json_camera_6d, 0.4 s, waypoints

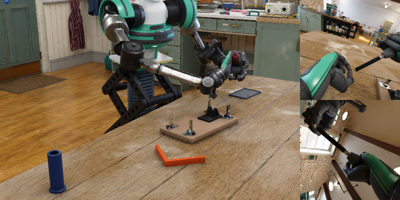R 411 -158 1639, 99 -12 -8, -6 -83 55, 0, tips 35 63 103, 20 36 70, 5 35 70, -9 31 66, -21 29 64. L 383 -85 1793, -6 81 -59, -98 7 20, 0, tips 18 -41 106, 19 -54 108, 6 -43 71, -10 -40 63, -21 -40 57. Base. Camera 594, -1 -95 -31
{"right": {"position": [0.411, -0.158, 1.639], "rotation": [0.135, 0.541, 0.830, -0.058, -0.832, 0.551], "gripper": 0.000, "thumb": [0.035, 0.063, 0.103], "index": [0.020, 0.036, 0.070], "middle": [0.005, 0.035, 0.070], "ring": [-0.009, 0.031, 0.066], "little": [-0.021, 0.029, 0.064]}, "left": {"position": [0.383, -0.085, 1.793], "rotation": [-0.208, -0.586, -0.783, -0.976, 0.072, 0.205], "gripper": 0.000, "thumb": [0.018, -0.041, 0.106], "index": [0.019, -0.054, 0.108], "middle": [0.006, -0.043, 0.071], "ring": [-0.010, -0.040, 0.063], "little": [-0.021, -0.040, 0.057]}, "base": [0.000, 0.000, 0.000]}

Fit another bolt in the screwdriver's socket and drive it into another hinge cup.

{"right": {"position": [0.411, -0.158, 1.639], "rotation": [0.131, 0.541, 0.831, -0.055, -0.833, 0.551], "gripper": 0.000, "thumb": [0.035, 0.065, 0.102], "index": [0.021, 0.044, 0.056], "middle": [0.005, 0.043, 0.057], "ring": [-0.010, 0.040, 0.051], "little": [-0.022, 0.039, 0.048]}, "left": {"position": [0.382, -0.085, 1.792], "rotation": [-0.122, -0.594, -0.795, -0.993, 0.073, 0.098], "gripper": 0.000, "thumb": [0.019, -0.045, 0.104], "index": [0.020, -0.051, 0.106], "middle": [0.006, -0.044, 0.068], "ring": [-0.010, -0.041, 0.060], "little": [-0.021, -0.040, 0.055]}, "base": [0.000, 0.000, 0.001]}
